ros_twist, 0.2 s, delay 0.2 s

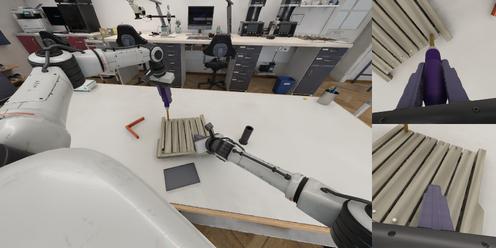R 525 288 804, 40 72 -57, 87 -49 0, 0. L 551 519 937, 23 7 -97, -27 96 0, 30. Base. Head 38 42. Camera 134 51 1308, 58 46 -67, 62 -78 0

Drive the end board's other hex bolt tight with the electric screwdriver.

right_twist: {linear: {x: 0.000, y: 0.000, z: 0.000}, angular: {x: 0.00, y: 0.00, z: 0.00}}
right_gripper: {position: 0.001}
left_twist: {linear: {x: -0.001, y: 0.003, z: -0.003}, angular: {x: 0.00, y: 0.00, z: 0.00}}
left_gripper: {position: 0.020}
cmd_vel: {linear: {x: 0.000, y: 0.000}, angular: {z: 0.00}}
head: {pan: 0.00, tilt: 0.00}
